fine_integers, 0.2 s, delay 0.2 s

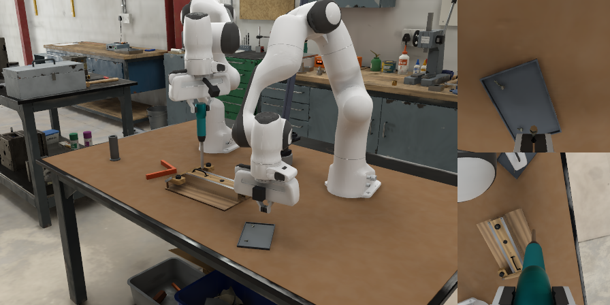R 532 91 357, 1 2 -100, 97 -26 0, 34. L 522 352 90, 0 -1 -100, -23 97 -1, 2. Camera 1456 1134 686, -67 -67 -33, -70 71 -1
53157,9067,35669,-24858,-19020,-255,3421,52156,35188,9009,-3647,31183,-90,185

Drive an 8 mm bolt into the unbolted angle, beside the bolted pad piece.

44958,12093,33563,-24774,-19018,-366,21,53232,31099,12863,-7208,31373,-4402,0
